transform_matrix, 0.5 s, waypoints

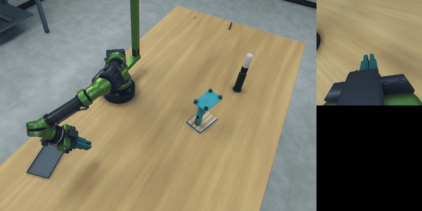R 113 -380 835, 47 48 -74, 65 -75 -7, 6. Camera 613 -773 1724, -30 61 -74, 87 48 4
matrix: 0.596 0.653 0.467 0.113 0.452 -0.753 0.478 -0.380 0.664 -0.074 -0.744 0.835; gripper: 0.006

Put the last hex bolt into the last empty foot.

matrix: 0.342 0.783 0.520 0.239 0.267 -0.612 0.745 -0.248 0.901 -0.116 -0.418 0.879; gripper: 0.000
